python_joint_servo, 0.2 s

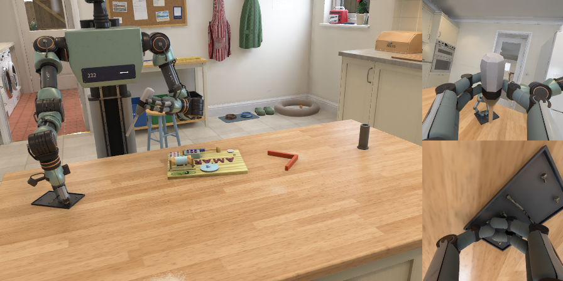R joints 45 2 46 8 -99 166, 612 -224 5, -12 13 -99, -97 -24 8, 0, tips 0 -5 128, 12 5 129, -12 5 130. L joints 1 16 109 115 -60 23, 498 96 295, 35 -89 29, -94 -31 17, 27, tips 0 21 144, 12 -23 146, -12 -23 146. Torso joints 671. Base. Camera 1845 -94 617, -89 29 -34, 32 95 -4
right.servo_j([0.793, 0.028, 0.810, 0.144, -1.721, 2.899])
right.gripper.move(0.000)
right.move_thumb(0.000, -0.005, 0.128)
right.move_index(0.012, 0.005, 0.129)
right.move_middle(-0.012, 0.005, 0.130)
left.servo_j([0.022, 0.274, 1.895, 2.015, -1.050, 0.400])
left.gripper.move(0.027)
left.move_thumb(0.000, 0.021, 0.144)
left.move_index(0.012, -0.023, 0.146)
left.move_middle(-0.012, -0.023, 0.146)
torso.move(0.671)
base.move(0.000, 0.000, 0.000)

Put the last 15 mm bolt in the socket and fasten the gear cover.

right.servo_j([0.779, 0.029, 0.872, 0.154, -1.762, 2.896])
right.move_thumb(0.000, -0.004, 0.127)
right.move_index(0.012, 0.003, 0.128)
right.move_middle(-0.012, 0.004, 0.129)
left.servo_j([0.021, 0.275, 1.898, 2.016, -1.049, 0.401])
left.gripper.move(0.013)
left.move_thumb(0.000, -0.009, 0.129)
left.move_index(0.012, 0.003, 0.136)
left.move_middle(-0.012, 0.003, 0.136)
